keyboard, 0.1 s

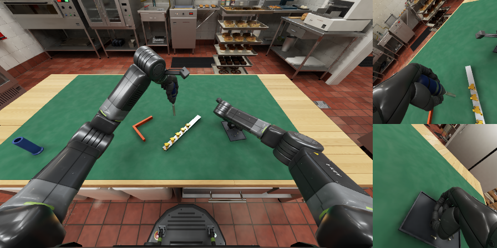R 292 592 471, 9 100 1, 98 -9 16, 0, tips 18 41 104, 19 54 106, 7 45 63, -10 43 56, -22 42 51. L -66 358 473, 0 100 0, -26 0 -97, 25, tips 16 -26 124, 24 -66 125, 7 -66 125, -10 -43 56, -22 -42 50. Base. Head 0 46. Camera 589, 0 76 65, 100 0 0

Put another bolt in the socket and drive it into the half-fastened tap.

R> r4 L> x15
